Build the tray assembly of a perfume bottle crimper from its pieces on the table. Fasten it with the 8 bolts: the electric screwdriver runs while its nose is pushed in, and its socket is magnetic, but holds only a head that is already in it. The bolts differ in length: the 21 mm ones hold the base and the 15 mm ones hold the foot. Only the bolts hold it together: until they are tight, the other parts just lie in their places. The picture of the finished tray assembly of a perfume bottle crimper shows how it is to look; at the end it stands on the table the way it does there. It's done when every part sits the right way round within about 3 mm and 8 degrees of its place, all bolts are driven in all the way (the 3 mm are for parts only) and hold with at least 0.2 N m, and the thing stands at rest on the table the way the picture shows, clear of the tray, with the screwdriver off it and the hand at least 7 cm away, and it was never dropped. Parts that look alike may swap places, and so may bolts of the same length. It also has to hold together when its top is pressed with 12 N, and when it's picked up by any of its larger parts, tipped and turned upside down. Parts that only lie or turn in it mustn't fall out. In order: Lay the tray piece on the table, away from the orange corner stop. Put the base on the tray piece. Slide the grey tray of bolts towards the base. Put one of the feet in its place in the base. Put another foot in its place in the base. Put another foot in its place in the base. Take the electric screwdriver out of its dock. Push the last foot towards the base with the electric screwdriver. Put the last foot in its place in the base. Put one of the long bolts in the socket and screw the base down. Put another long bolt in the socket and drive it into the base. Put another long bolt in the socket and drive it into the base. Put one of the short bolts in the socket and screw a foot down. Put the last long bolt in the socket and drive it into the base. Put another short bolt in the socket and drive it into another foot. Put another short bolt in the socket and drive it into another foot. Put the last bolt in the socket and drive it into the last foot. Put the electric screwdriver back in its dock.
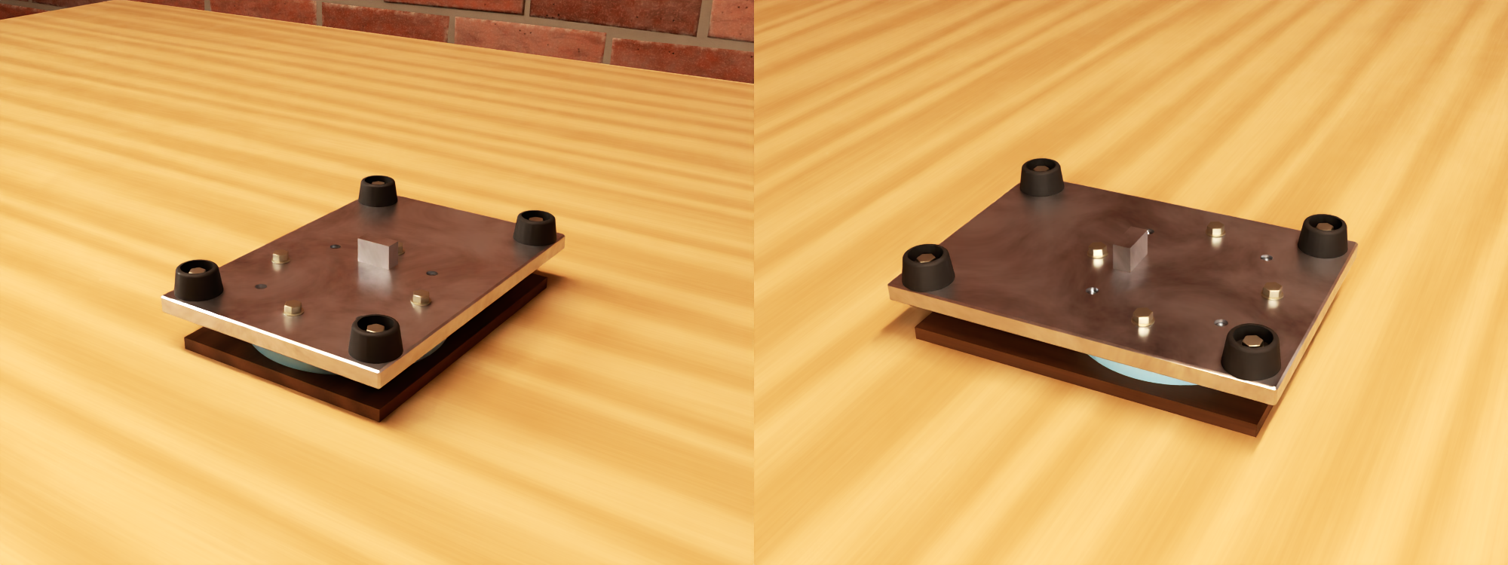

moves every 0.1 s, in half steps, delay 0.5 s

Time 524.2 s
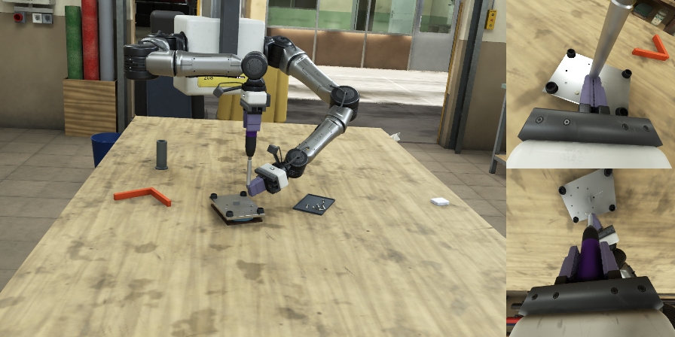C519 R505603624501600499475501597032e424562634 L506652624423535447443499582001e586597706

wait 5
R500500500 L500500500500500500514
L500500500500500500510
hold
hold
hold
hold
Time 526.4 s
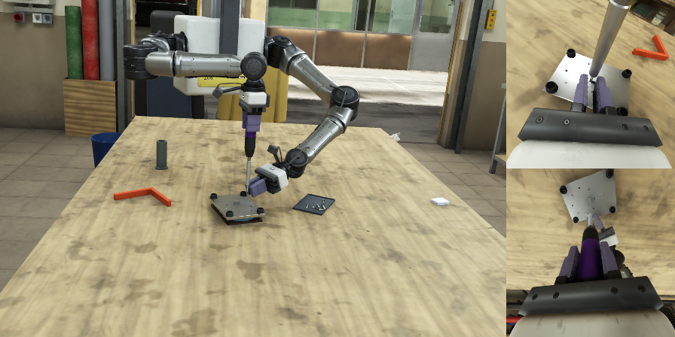C519 R504603623501600500464501593032e423562634 L506652624423535447443499582013e586597706

R476514480500416500500
R476514480500418500500
R476514482500420500500
R476512482500424500500
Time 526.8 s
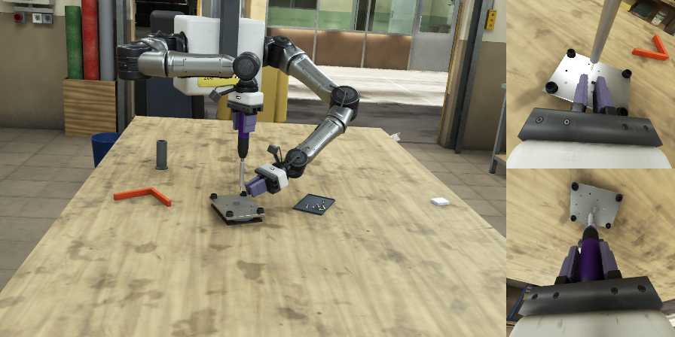C519 R498604619502600500420501560032e418563634 L506652624423535447443499582013e586597706

R483508487500442500500
R490504491500462500500
R495502495500480500500
hold
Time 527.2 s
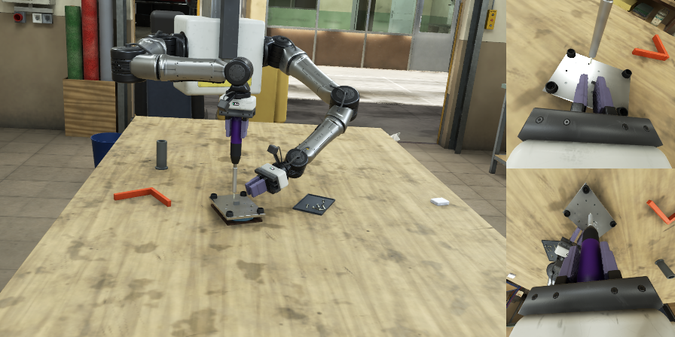C519 R493608615502600501400502504032e414565635 L506652624423535447443499582013e586597706

hold
hold
hold
hold
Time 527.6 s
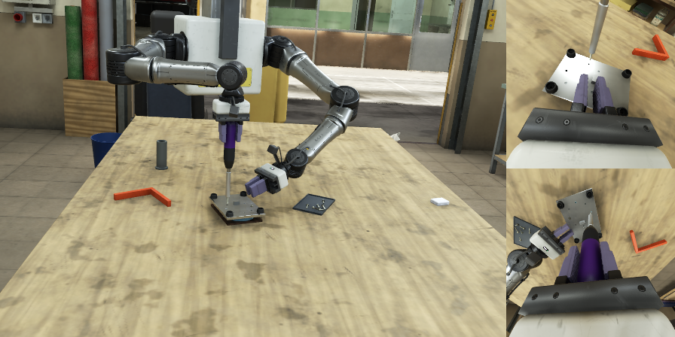C519 R490610612501600501406501466032e411566635 L506652624423535447443499582013e586597706

hold
hold
hold
hold
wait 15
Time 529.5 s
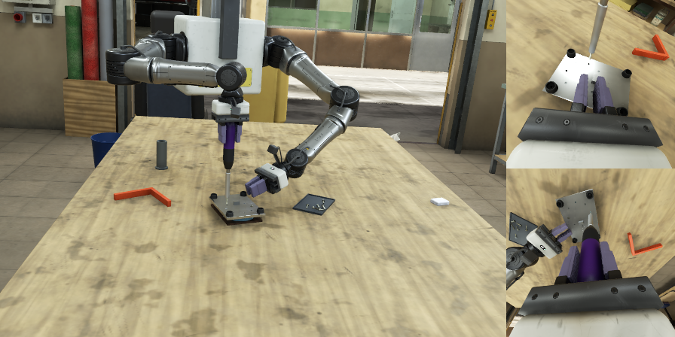C519 R490610612501600501406501465032e411566635 L506652624423535447443499582013e586597706

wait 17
R500498500
R500502500
R500506500
R500510500
R500510500
R500510500
R500508498
R500508498
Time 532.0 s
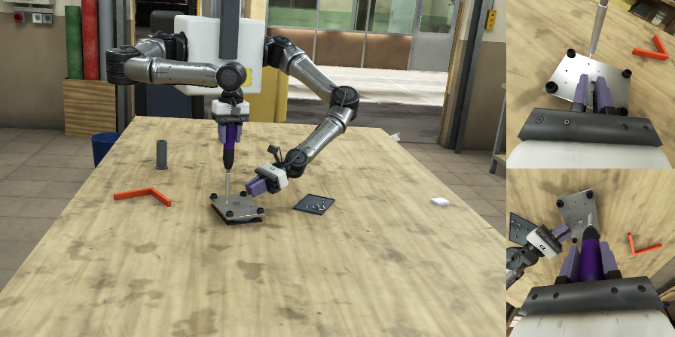C519 R490611612501600501406501465032e411566635 L506652624423535447443499582013e586597706

R500508500
R500508500
R500508500
R500508500
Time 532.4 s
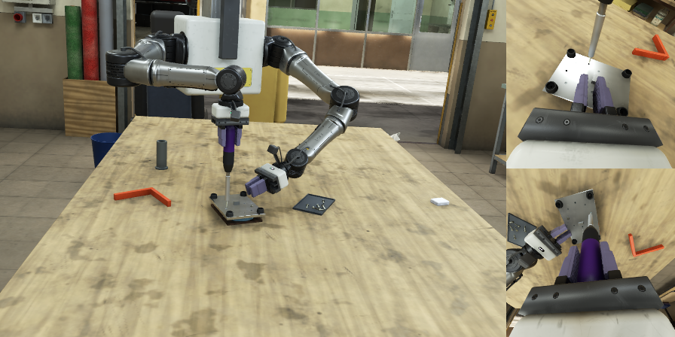C519 R490613612501600501406502465032e412568635 L506652624423535447443499582013e586597706

R500508500
R500508500
R500506500
hold
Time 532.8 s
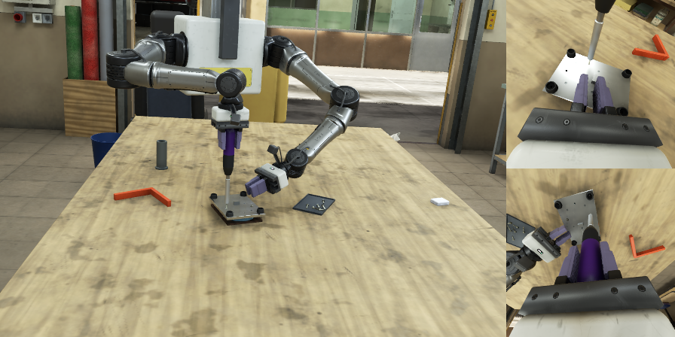C519 R490615612501600501406501465032e412569635 L506653624423535447443499582013e586597706

hold
hold
hold
hold
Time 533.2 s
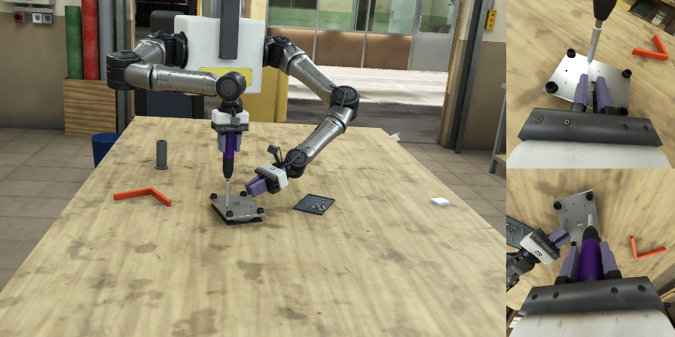C519 R490617612501600501406501465032e412570635 L506652624423535447443499582013e586597706

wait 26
L499500498500500500497
R500500498 L494500492503500497507
R500502498 L485502484506500491492
R500504498 L475502469513500483500
R500506500 L471506460516500477497
R498508500 L476516465513500481500
R498510500 L486530480507500487497
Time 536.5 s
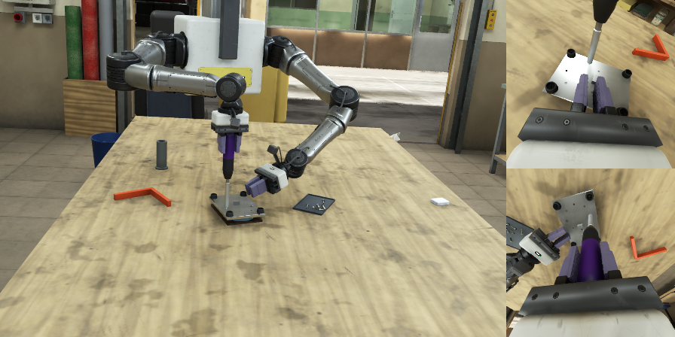C519 R490618612501600501406501465032e412570635 L506653623423536447443498582012e585597705

R500510502 L495532497
R500510502 L500522502
R500510500 L502514500
R500510500 L502508499
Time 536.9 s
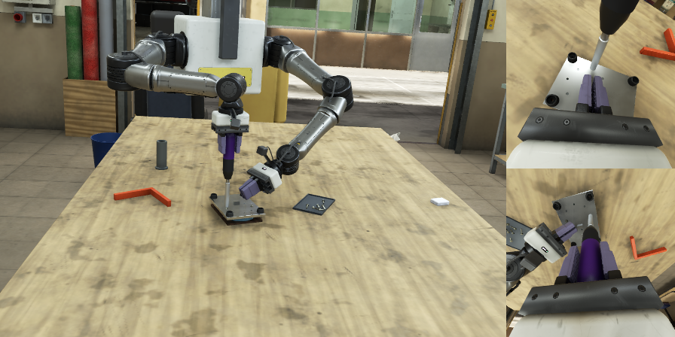C519 R490618612501600502406502465032e412570635 L500654616429550451443499582000e575585694

R500510500 L500508502
hold
R500510502
L501508504
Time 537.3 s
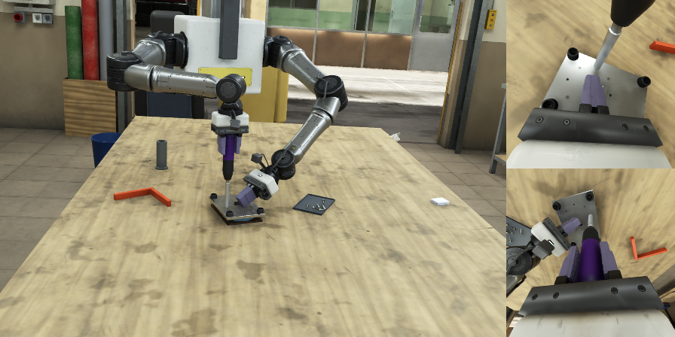C519 R490619612501600501406501465032e412570635 L500659615430552452443499582000e571588693

R500510502
hold
R500510502
hold
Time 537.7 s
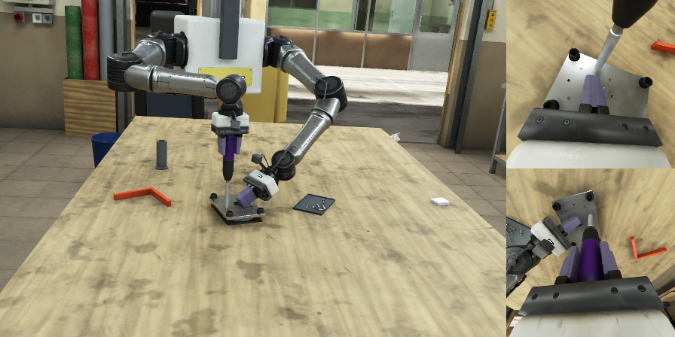C519 R490619612501600502406501465032e412570635 L500659615430552451443499582000e571588693

R500510502
hold
R498512501
hold
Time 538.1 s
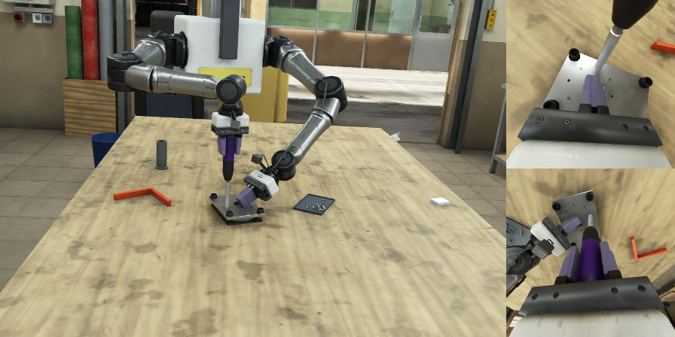C519 R490619612501600502406501465032e412571635 L500659615430552451443499582000e571588693

R500512502498500500500
hold
hold
hold
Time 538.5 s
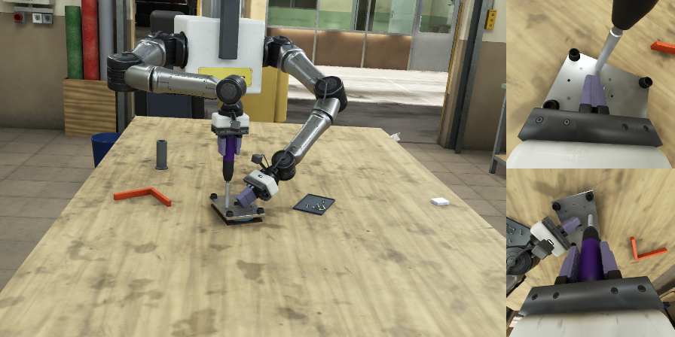C519 R490619612501600502406501465032e412571635 L500659615430552451443499582000e571588693

hold
hold
R498512501
hold
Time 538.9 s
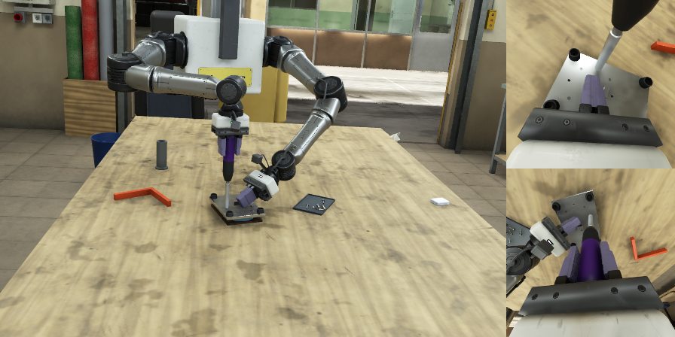C519 R490619612501600501406501465032e412571635 L500659615430552451443499582000e571588693

hold
R500512502
hold
hold
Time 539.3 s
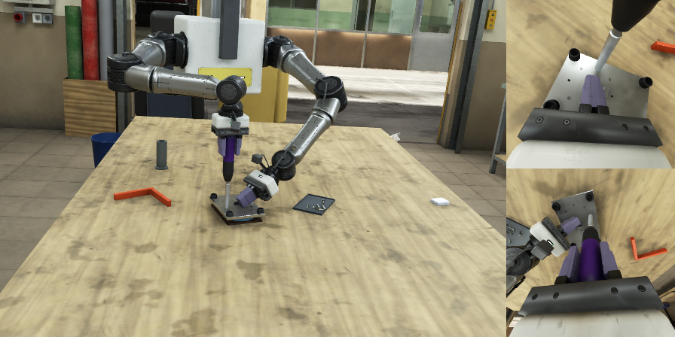C519 R490620612501600501406501465032e412571635 L500659615430552451443499582000e571588693

hold
hold
hold
hold
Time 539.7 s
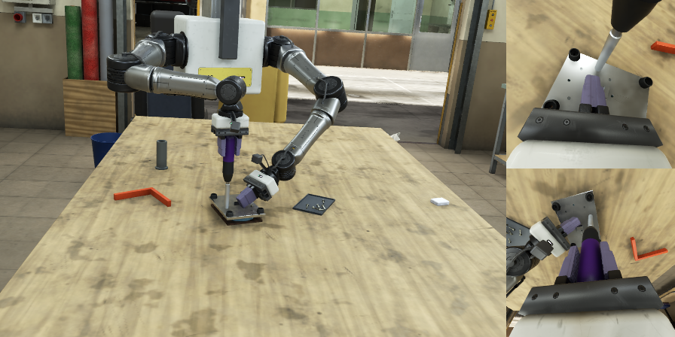C519 R490620612501600501406501465032e412571635 L500659615430552451443499582000e571588693

hold
hold
hold
hold
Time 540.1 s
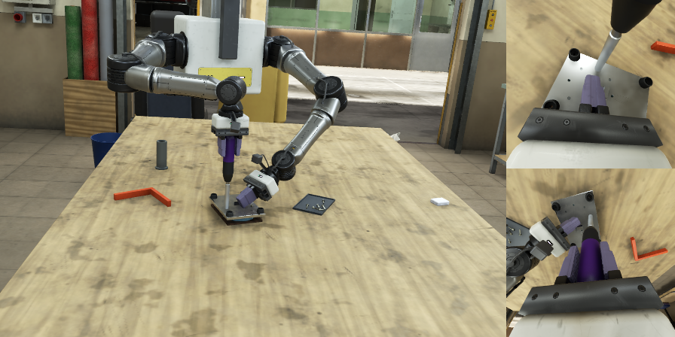C519 R490620612501600501406501465032e412571635 L500659615430552451443499582000e571588693

hold
hold
hold
hold
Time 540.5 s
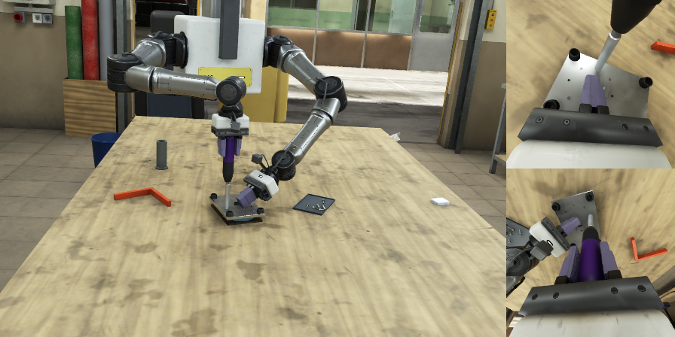C519 R490620612501600501406501465032e412571635 L500659615430552451443499582000e571588693

hold
hold
hold
hold
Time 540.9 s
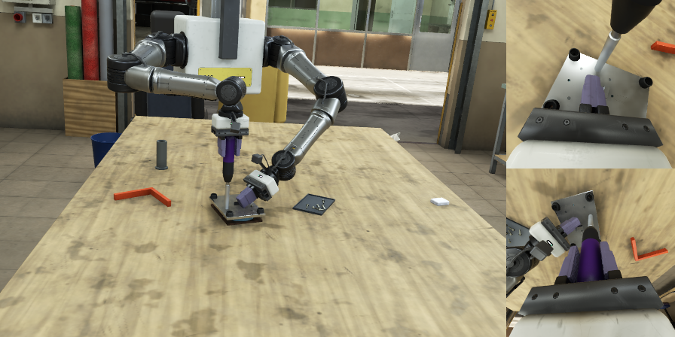C519 R490620612501600501406501465032e412571635 L500659615430552451443499582000e571588693

hold
hold
hold
hold
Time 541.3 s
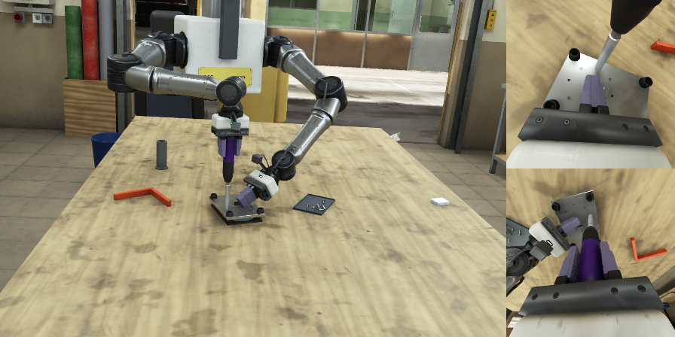C519 R490620612501600501406501465032e412571635 L500659615430552451443499582000e571588693

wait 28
R498502500
R498496500
R500496500
R500496500
R500494500
R498490500
R498484500
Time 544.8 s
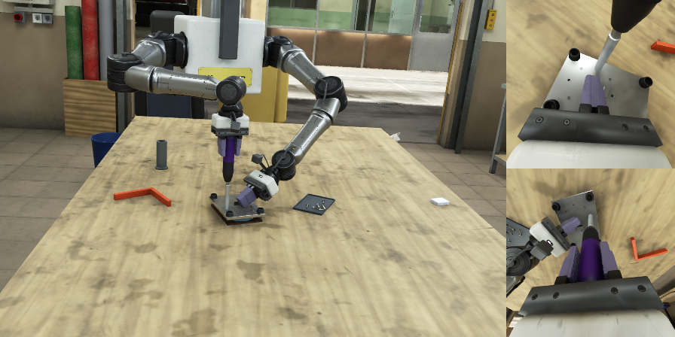C519 R490619612501600501406501465032e412571635 L500659615430552451443499582000e571588693

R500476500
R500464500e500476498
R500454502 L500506502
R500458500 L500500502
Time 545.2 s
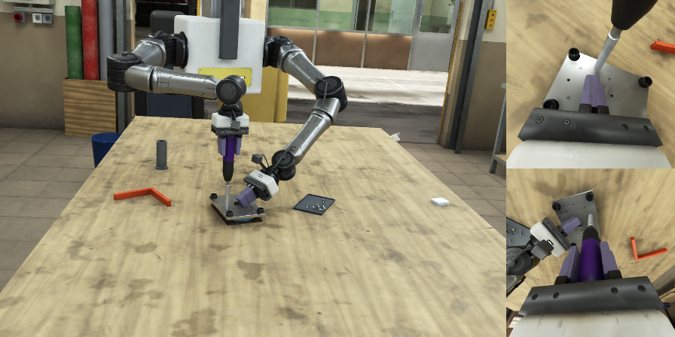C519 R490619612501600501406501465032e412570635 L500659615430552451443499582000e571588693

R500472500 L500492502
R500486500 L500478502
L502468500
L500470498
